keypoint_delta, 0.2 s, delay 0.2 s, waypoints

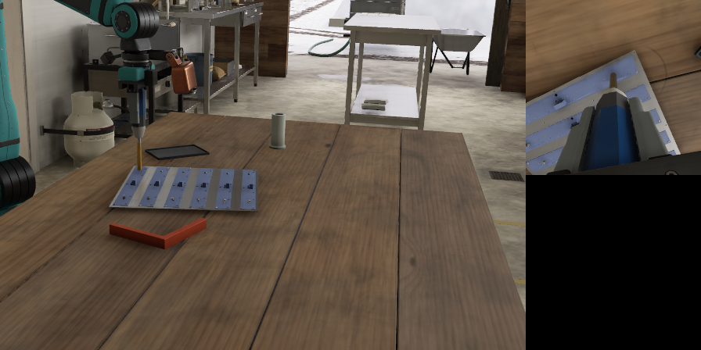R -284 359 1653, 1 100 -1, 22 1 98, 31. Base. Camera 502, 1 29 96, 100 -3 0

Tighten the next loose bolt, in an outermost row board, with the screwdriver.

R503505498504500533491500473 B500499500
